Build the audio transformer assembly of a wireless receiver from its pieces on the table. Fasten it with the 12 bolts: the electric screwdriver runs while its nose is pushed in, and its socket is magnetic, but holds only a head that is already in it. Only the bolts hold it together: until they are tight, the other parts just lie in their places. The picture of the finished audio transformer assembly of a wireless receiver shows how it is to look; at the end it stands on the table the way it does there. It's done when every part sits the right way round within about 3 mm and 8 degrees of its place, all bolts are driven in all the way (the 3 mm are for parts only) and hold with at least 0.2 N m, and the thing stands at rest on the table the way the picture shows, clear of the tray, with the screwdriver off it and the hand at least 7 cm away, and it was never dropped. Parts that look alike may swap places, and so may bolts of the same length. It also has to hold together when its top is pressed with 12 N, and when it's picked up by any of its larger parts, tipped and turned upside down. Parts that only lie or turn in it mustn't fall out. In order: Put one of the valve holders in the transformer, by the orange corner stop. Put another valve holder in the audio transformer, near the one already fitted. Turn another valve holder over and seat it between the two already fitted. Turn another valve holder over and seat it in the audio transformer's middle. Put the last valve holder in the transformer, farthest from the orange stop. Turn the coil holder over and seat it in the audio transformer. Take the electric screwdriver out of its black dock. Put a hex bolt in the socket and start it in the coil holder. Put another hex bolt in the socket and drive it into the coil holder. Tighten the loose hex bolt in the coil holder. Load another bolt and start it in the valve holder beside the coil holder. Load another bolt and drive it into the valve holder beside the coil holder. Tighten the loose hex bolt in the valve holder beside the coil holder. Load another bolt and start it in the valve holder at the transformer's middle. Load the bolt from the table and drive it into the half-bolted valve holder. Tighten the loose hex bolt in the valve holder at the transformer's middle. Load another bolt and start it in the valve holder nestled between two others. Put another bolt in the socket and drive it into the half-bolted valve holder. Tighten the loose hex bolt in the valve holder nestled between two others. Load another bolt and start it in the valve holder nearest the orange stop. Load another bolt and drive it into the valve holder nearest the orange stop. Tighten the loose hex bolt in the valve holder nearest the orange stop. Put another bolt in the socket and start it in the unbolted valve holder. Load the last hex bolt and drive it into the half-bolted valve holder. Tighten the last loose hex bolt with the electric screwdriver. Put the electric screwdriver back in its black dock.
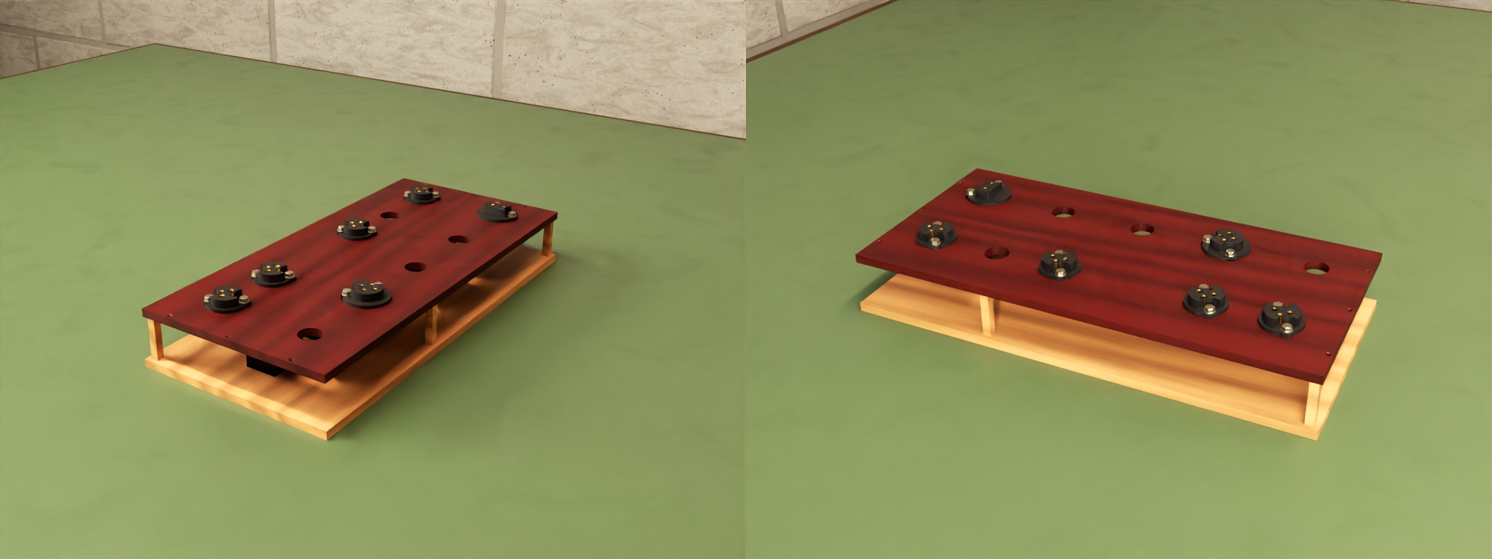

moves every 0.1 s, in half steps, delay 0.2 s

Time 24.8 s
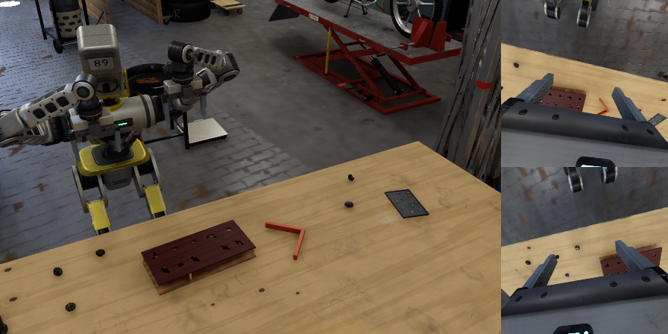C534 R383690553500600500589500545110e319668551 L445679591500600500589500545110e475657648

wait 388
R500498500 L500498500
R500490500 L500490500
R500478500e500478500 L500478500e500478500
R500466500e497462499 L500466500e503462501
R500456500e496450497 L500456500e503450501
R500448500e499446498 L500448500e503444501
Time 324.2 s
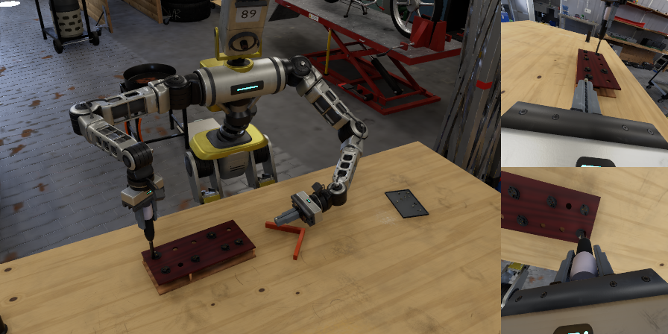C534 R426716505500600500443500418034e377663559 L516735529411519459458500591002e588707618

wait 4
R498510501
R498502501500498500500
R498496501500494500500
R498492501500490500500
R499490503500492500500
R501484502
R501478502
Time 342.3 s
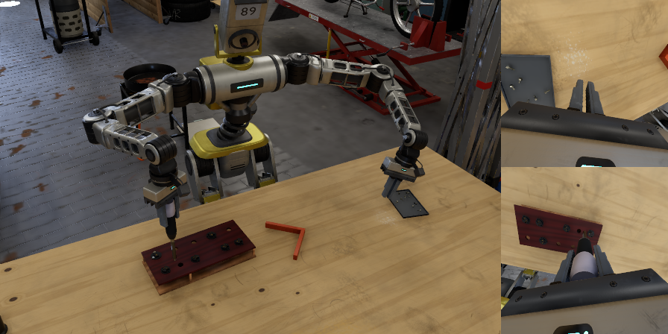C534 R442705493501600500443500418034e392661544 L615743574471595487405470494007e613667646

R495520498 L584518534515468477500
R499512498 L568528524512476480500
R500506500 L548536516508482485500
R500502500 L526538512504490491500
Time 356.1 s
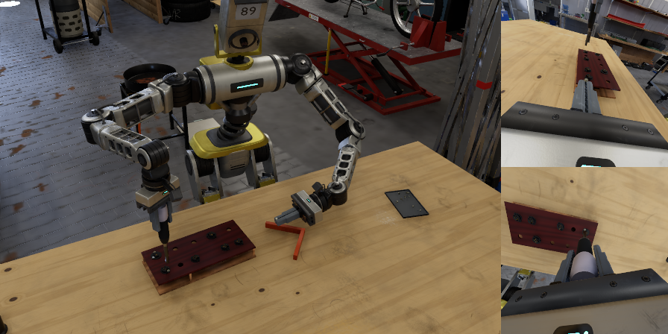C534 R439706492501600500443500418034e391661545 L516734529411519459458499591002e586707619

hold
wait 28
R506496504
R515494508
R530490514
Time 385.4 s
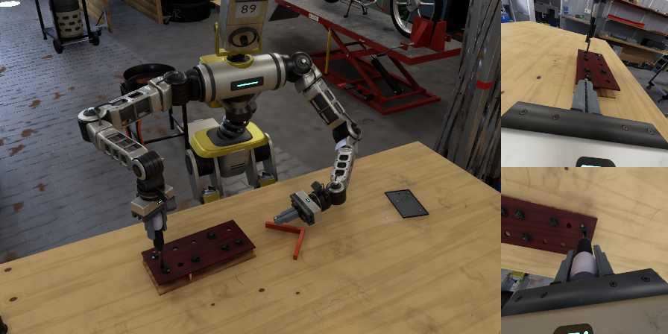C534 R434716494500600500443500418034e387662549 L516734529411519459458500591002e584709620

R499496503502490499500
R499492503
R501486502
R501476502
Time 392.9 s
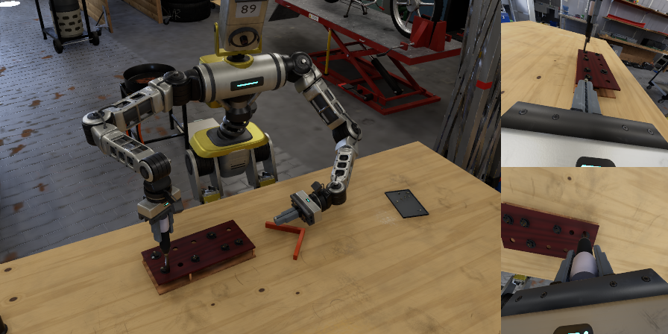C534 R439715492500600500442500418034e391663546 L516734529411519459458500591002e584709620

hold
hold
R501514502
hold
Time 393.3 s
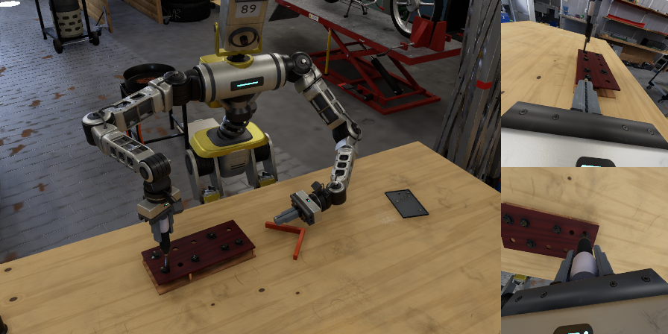C534 R439716492500600500442500418034e391663545 L516734529411519459458500591002e584709620

hold
R500514500
hold
hold
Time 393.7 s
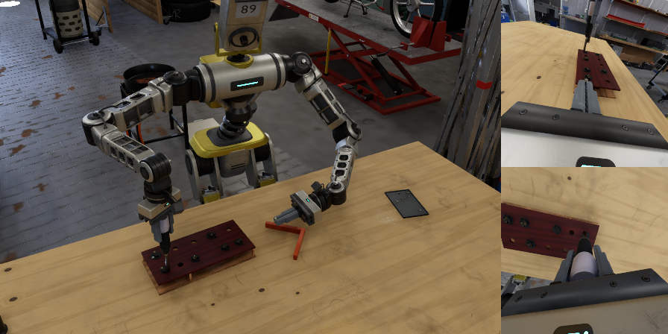C534 R439716492500600500442500418034e391663545 L516734529411519459458500591002e584709620

R501514502
hold
hold
hold
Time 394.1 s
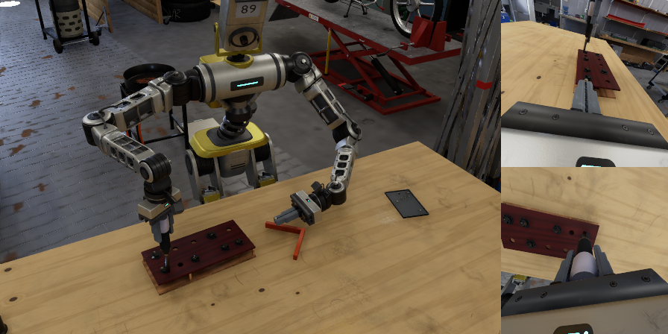C534 R439716492500600500443500418034e391663545 L516734529411519459458500591002e584709620

hold
hold
R499516503
hold
hold
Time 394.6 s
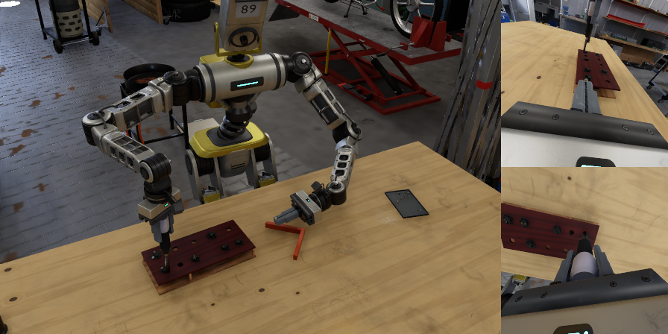C534 R439716492500600499442500418034e391663545 L516734529411519459458500591002e584709620

R500516500
hold
hold
hold
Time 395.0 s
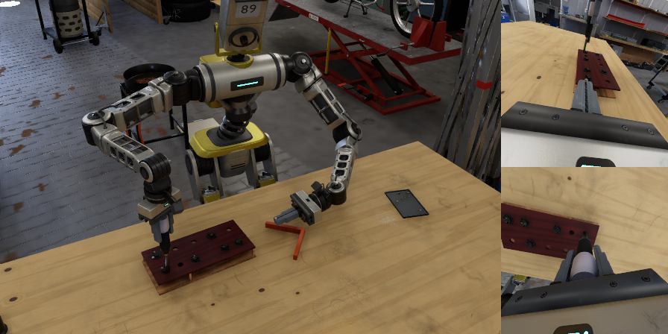C534 R439716492500600499442500418034e391663546 L516734529411519459458500591002e584709620

hold
hold
R499518503
hold
R498518501
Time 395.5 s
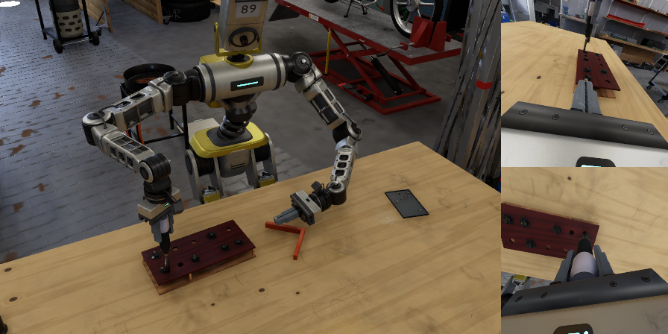C534 R439716492500600500442500418034e391663545 L516734529411519459458500591002e584709620

hold
hold
hold
hold
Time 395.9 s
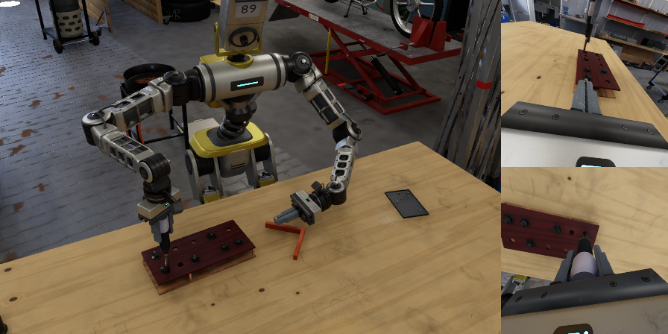C534 R439716492501600500442500418034e391663546 L516734529411519459458500591002e584709620

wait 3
R499514503
R499506503502498499500
R498498501502494499500
R498494501502490499500
R500492500501490502500
R500486500
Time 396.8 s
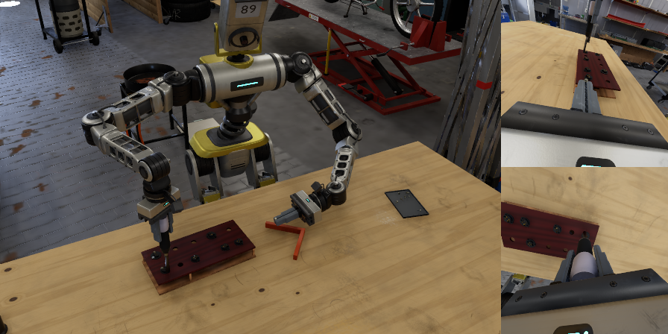C534 R439715492501600499444500417034e390663546 L516734529411519459458500591002e584709620

R502478499
R502476499
R502478499499502498500
R502478499499506498500
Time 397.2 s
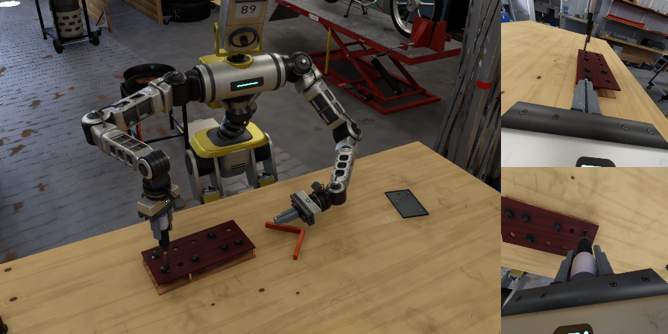C534 R439713492500600500448500415034e391662545 L516734529411519459458500591002e584709620

R501482502500508500500
R500486500500508500500
R500492500500506500500
R500496500
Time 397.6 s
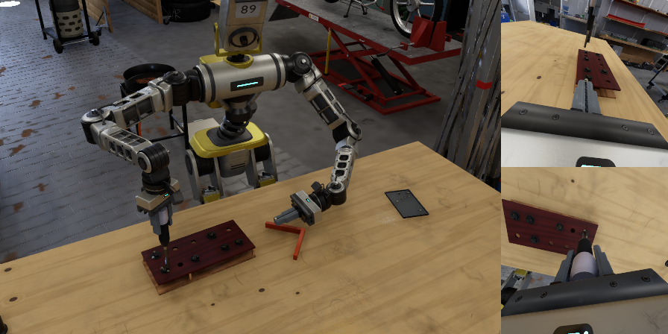C534 R439708492501600500445500417034e391661545 L516734529411519459458500591002e584709620

hold
hold
hold
hold
R500498500
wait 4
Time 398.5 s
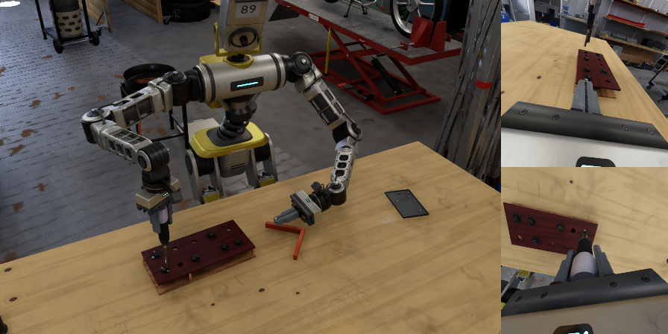C534 R439708492501600500443500418034e391661545 L516734529411519459458500591002e584709620

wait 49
R501498502
R507496505
R517494512
R534492519
R549490527e514494488
R567486536
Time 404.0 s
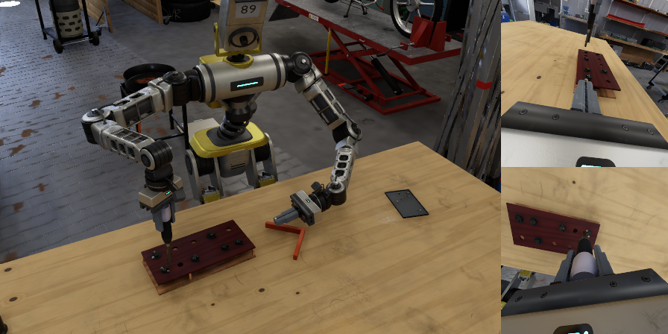C534 R442707493501600500442500418034e391661545 L516734529411519459458500591002e584709620

R580482543
R588478545
R588478545
R582478544
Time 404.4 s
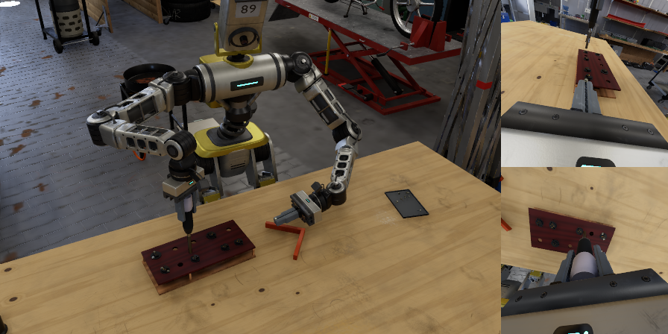C534 R457704501500600500442500418034e396660541 L516734529411519459458500591002e584709620

R581480542
R583482541e558488473
R588486541
R588484541
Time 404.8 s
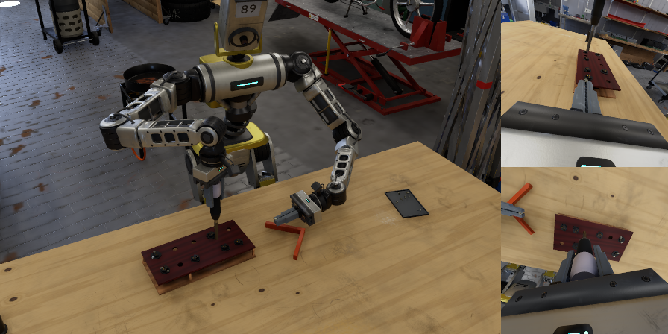C534 R473700510500600500442500418034e407660535 L516734529411519459458500591002e584709620

R589482543
R588480541
R584480538
R580484538e572470495
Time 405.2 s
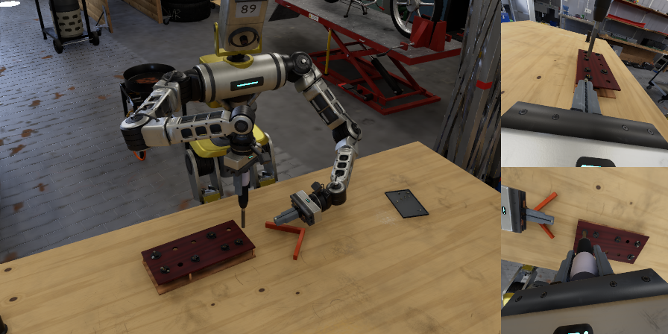C534 R494697520500600500443500418034e422658530 L516734529411519459458500591002e584709620

R572490536 Le502498499
R558492527
R542496521
R522502513
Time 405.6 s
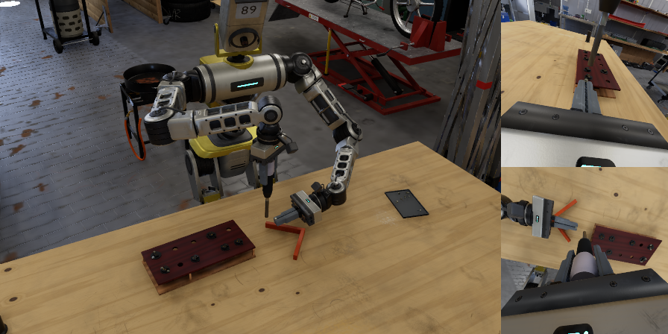C534 R511694528500600500443500418034e438653529 L516734529411519459458500591002e584709620

R510502506
hold
hold
R500498500
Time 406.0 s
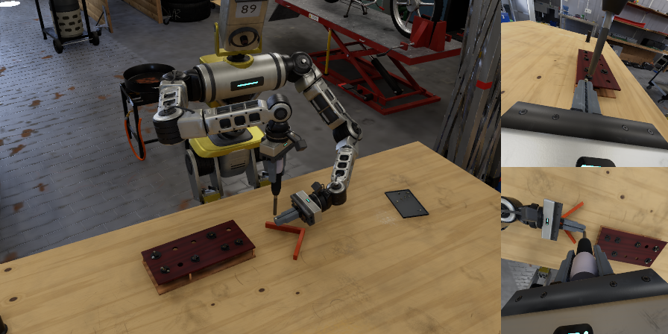C534 R516694530500600500442500418034e444652529 L516734529411519459458500591002e584709620

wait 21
L499498503
L497494504
L497490504
L497486504
L499484503
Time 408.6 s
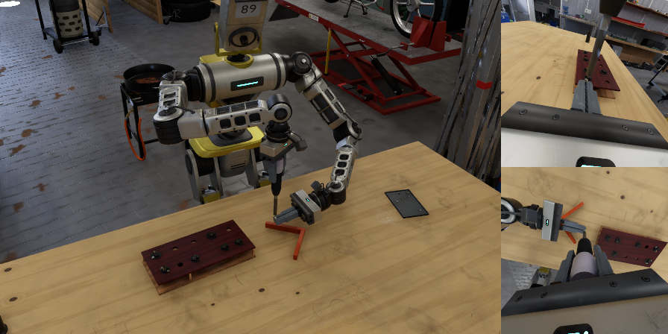C534 R516694530501600500442500418034e444652529 L516734530411519459458500591002e584708620

L500484500
L500486500
L498484501
L498484501
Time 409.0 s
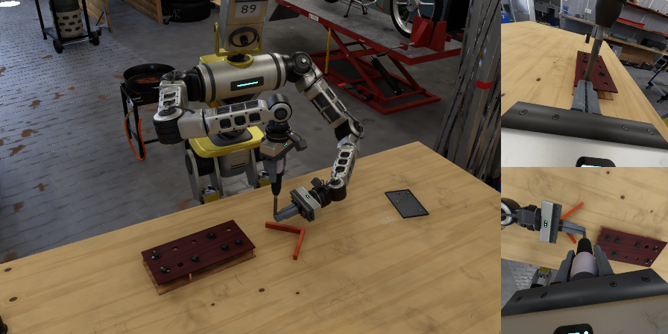C534 R516694530501600500442500418034e444652529 L516731530411520459458499591002e586707620

hold
hold
L500496500
L500500500
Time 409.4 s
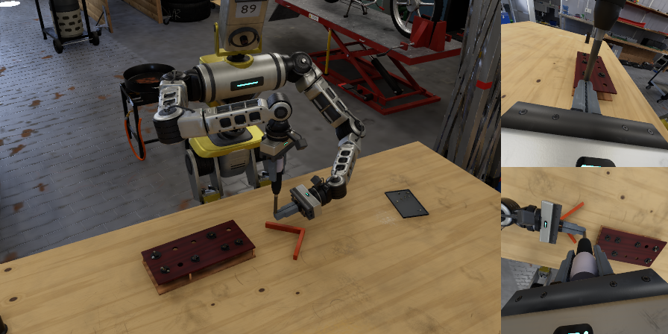C534 R516693530501600500443500418034e444652529 L516730530411520459458500591002e587706620

L499504498
hold
L500500500
hold
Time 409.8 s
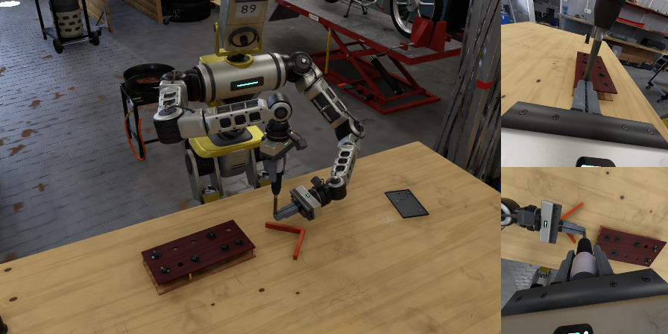C534 R516694530500600499442500418034e444652529 L515730530411520459458500591002e586707620

hold
hold
hold
hold
hold
hold
L500498500
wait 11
L500498500501500502515
hold
hold
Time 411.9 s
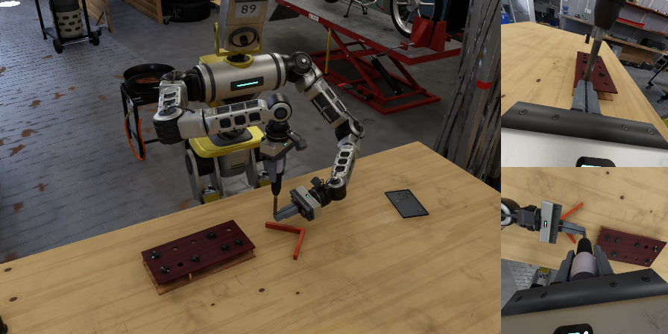C534 R516694530501600499442500418034e444652529 L515731530411520459458500591002e586707620

hold
L501502502
L506502504
L512502505
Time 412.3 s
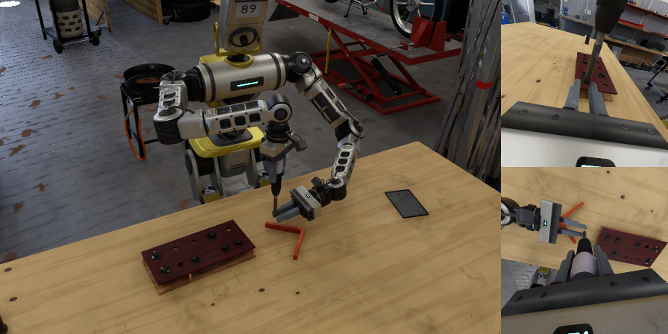C534 R516694530500600500443500418034e444652529 L515730530411519459458499591017e586707620

L523500511502500499500
R496500500 L538500519504498498500
R487500497 L557500525513496498500
R476502492 L569504530523496497492
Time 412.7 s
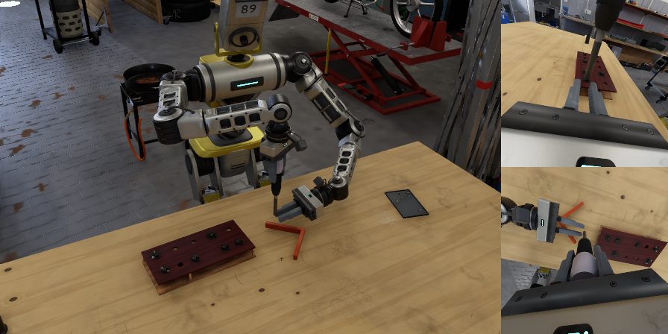C534 R516694530501600500443500418034e444652529 L518731531411520459458499591017e587707622

R461506484 L578508530536494495500
R448510477 L581512531544490494500
R432510467 L584514529549484491500
R422512461 L587518530551482490500
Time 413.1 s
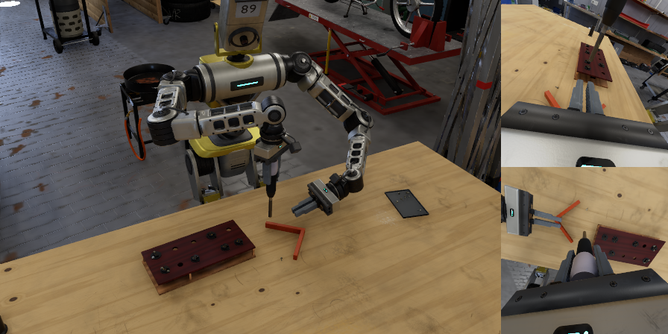C534 R511695528501600500443500418034e439653529 L533732537413529460454485588008e595701628

R415512460 L587518530551480490500
R413510461 L587516530551476490500
R412510459 L588516528550474488500
R411512457 L589514525548472489500e520454508
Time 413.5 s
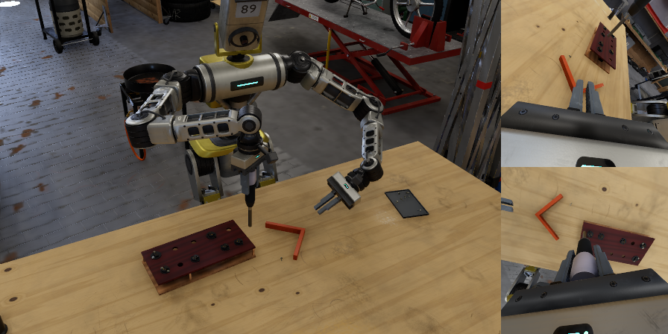C534 R494699520501600500443500418034e423656530 L551735544421549463442458569008e604690633

R410514455 L588514528546470488500
R413516456 L589512529545468486500
R423520463 L590514531542466486500
R436522471 L591514530542464486500
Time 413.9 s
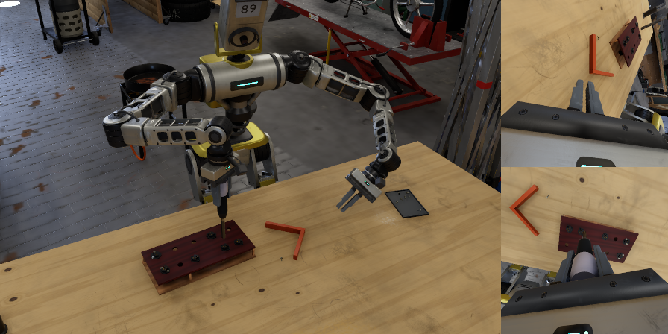C534 R477701512501600500443500418034e407658535 L568738549431565468428444541008e608680636

R453526481 L590510531539462485500
R468528489 L590506531537460484500
R484524495 L590508531534460483500
R495518498 L589510529533458481500
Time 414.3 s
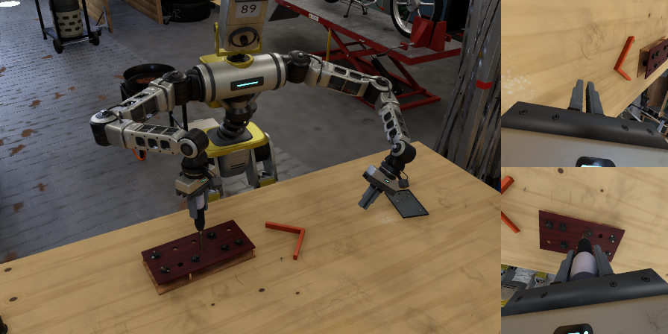C534 R461707504501600500443500418034e398659540 L590741557449582476416447497008e610674638

R500512500 L591512530532456479500
R501508502 L593512529528456479500
L590512528525456478500
R501502502 L586512528524454477500
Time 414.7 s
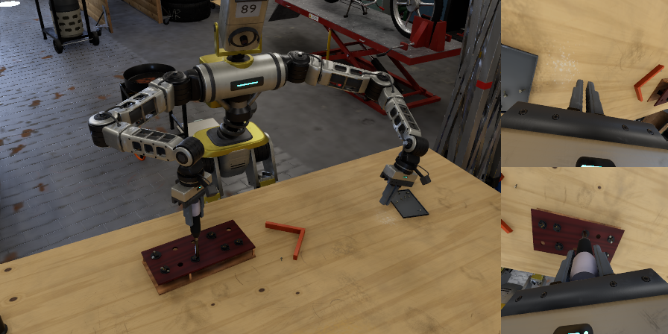C534 R459711503501600500443500418034e397661541 L610743563467593485417464458008e611671638

L583512528521456476500e501488488
Re500494500 L580514529517458476500
L568522524512464480500e496502488
L550530520508474485500
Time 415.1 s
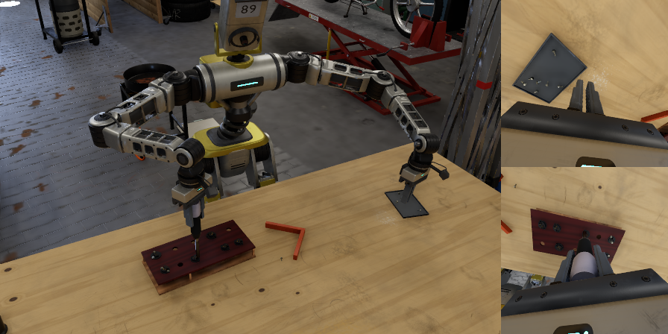C534 R459712503501600500442500418034e397662541 L629746570487599494432487428008e611669636

L530536514506484490500
L517534507502492495500
L507530505
L501520502499500498500
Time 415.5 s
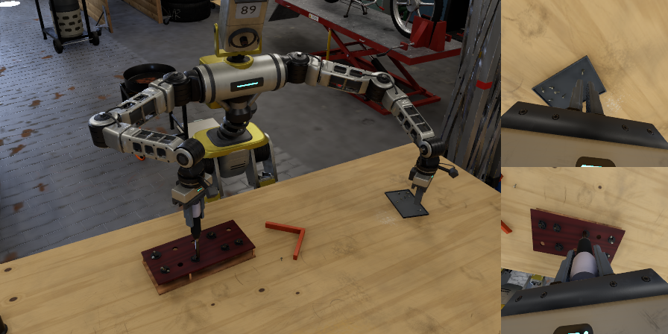C534 R459712503501600500443500418034e397661541 L641751574499600500448499414008e610670633

L497510499
hold
hold
hold
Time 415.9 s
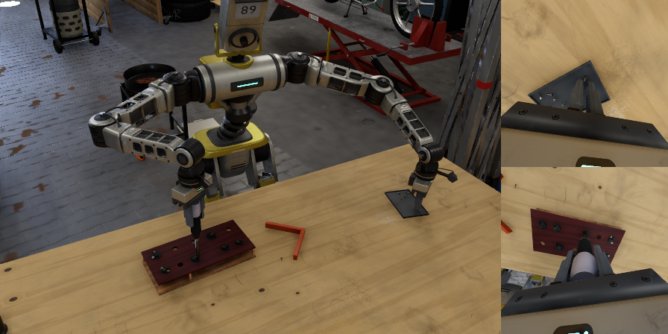C534 R459712503501600500442500418034e397661541 L642756575500600500449500414008e610672632

hold
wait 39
L501502502500492500500
R501496497 L501506502500484500500
Re502492499 L500508500500488500500
